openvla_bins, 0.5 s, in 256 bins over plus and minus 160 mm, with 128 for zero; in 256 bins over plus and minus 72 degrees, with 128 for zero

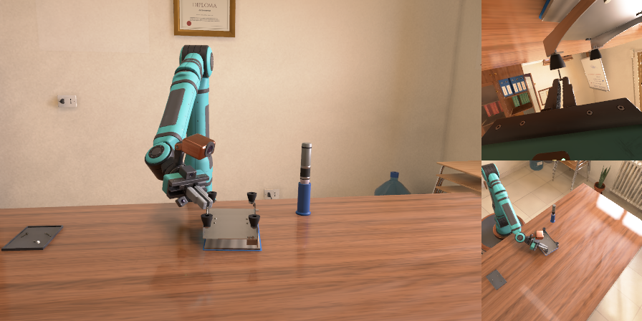R -86 103 965, 59 45 -68, 79 -11 61, 6. Base. Camera 418, 2 -98 -21

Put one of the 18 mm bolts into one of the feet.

128 137 129 128 128 128 1 128 128 128
